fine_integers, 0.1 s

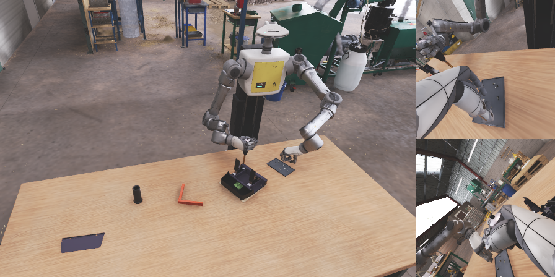R 542 -227 968, 0 100 0, 100 0 2, 0, tips 22 61 116, 21 38 77, 6 37 76, -10 33 70. L 598 -27 817, -7 5 -100, 59 80 0, 7, tips 17 -34 122, 18 -68 124, 7 -47 80, -11 -43 71. Base. Camera 1684 -880 1892, -78 24 -58, 27 96 4
54233,-22738,96768,-11995,-12233,-12236,0,2194,6126,11629,2125,3823,7657,577,3688,7594,-965,3312,7002,59762,-2731,81699,-9564,-29039,-422,742,1691,-3373,12214,1811,-6783,12363,717,-4687,8033,-1072,-4330,7102,0,0,0

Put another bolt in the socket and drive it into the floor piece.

54240,-22793,96482,-11909,-12140,-12275,0,2322,6874,11193,2189,4710,6072,554,4683,6292,-1018,4408,5897,59791,-2763,81693,-9562,-29035,-428,709,1685,-3362,12213,1851,-6761,12364,713,-4698,8041,-1074,-4329,7111,-4,8,0
